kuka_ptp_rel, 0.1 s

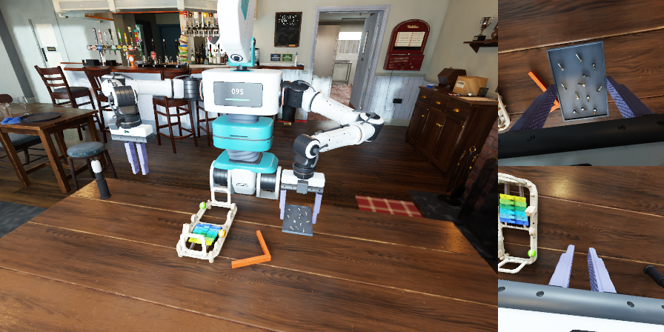R joints 100 59 -96 107 96 -91 48, 440 -288 248, 0 0 -100, 0 -100 0, 27. L joints 64 57 -74 108 75 -89 48, 431 281 128, 0 0 -100, 0 100 0, 96. Torso joints 408. Base. Camera 1101 245 644, -88 -18 -45, -20 98 1

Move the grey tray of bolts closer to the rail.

R: PTP_REL {A1 -0.02, A2 0.02, A3 -0.01, A4 0.05, A5 -0.03, A6 0.03, A7 0.02}
L: PTP_REL {A1 -1.30, A2 0.43, A3 -2.00, A4 -1.50, A5 -1.27, A6 3.34, A7 -1.16}
L: GRIP(85.6)
